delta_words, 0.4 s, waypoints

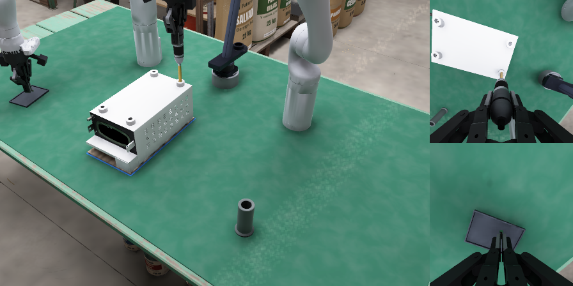R -636 769 1192, 0 100 0, -2 0 -100, 2. L -103 524 1083, 0 100 0, 29 0 96, 29. Camera 826, 0 65 76, 100 -1 0

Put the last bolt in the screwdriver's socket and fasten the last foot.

R close 2 L down 4 tipaway 0 close 29
